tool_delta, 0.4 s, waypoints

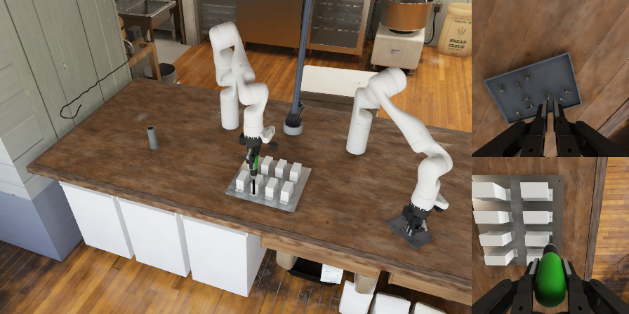R 42 997 1218, 0 100 1, -38 1 -92, 34. L 622 1145 979, 0 100 0, 19 0 -98, 8. Camera 1190, -2 62 78, 100 3 0

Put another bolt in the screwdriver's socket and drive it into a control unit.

R499499506499500500490 L499499504500500501501
